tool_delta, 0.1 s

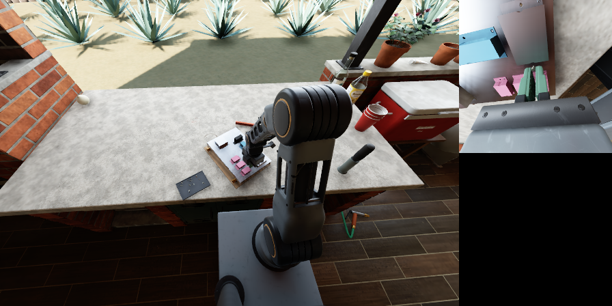R 109 644 403, 3 100 2, 59 0 -81, 6. Base. Head -4 54. Camera 716, 0 81 59, 100 0 0

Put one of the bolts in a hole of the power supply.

R500500500500500500494 B500500500 E499500
